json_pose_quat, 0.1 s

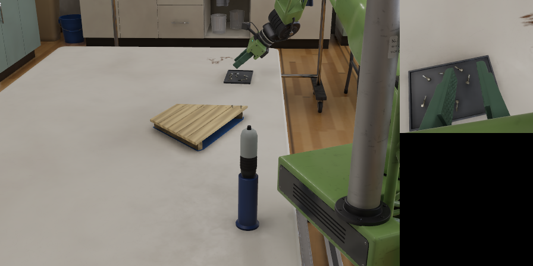R 1109 -88 802, 47 56 -69, 85 -51 16, 30. Base. Camera -717 714 1381, 86 -31 -39, -35 -94 -2
{"arm": {"position": [1.109, -0.088, 0.802], "rotation": [0.125, -0.783, -0.481, -0.374], "gripper": 0.030}, "base": [0.000, 0.000, 0.000]}

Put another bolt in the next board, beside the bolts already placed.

{"arm": {"position": [1.109, -0.088, 0.800], "rotation": [0.135, -0.803, -0.410, -0.412]}}
